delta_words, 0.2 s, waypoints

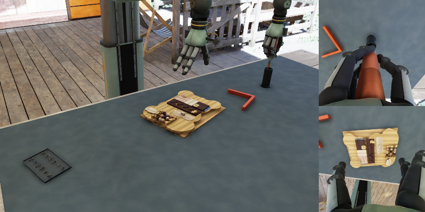R 140 416 1038, -2 100 -4, -66 -4 -75, 126, tips 0 -76 145, 23 100 131, 0 74 147, -23 101 131. L 545 466 1330, 0 100 0, 85 0 52, 28, tips 0 19 144, 23 -2 145, 0 -26 147, -23 -3 145. Base. Camera 644, 0 50 87, 100 0 0

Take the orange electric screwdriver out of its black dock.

R right 0t500500500i500503497m500500500r500502498 L right 1 up 32 away 1 tipaway 0 close 15t500479490i500505498m500518494r500506497 B500500500
